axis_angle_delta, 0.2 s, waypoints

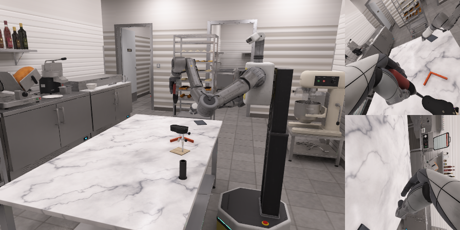R 570 -336 889, 33 -59 -74, 89 46 3, 3, tips 17 37 122, 18 65 124, 7 47 79, -11 44 72. L 575 243 1172, 3 -3 -100, -49 87 -3, 28, tips 15 -29 134, 25 -73 135, 7 -75 134, -11 -68 131. Base. Camera 136 1793 1424, 28 -93 -24, -96 -29 0

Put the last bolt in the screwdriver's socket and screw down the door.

right position: -0.6 -4.9 0.9; rotation: 0.58 0.33 -0.74 8.8; gripper: 0.3; thumb: 0.0 0.0 0.0; index: 0.0 0.0 0.0; middle: 0.0 0.0 0.0; ring: 0.0 0.0 0.0
left position: 0.2 0.7 -2.4; rotation: 0.72 -0.06 0.69 0.8; gripper: 1.4; thumb: 0.6 -4.3 -2.0; index: -0.3 2.6 -1.0; middle: -0.1 1.7 -0.7
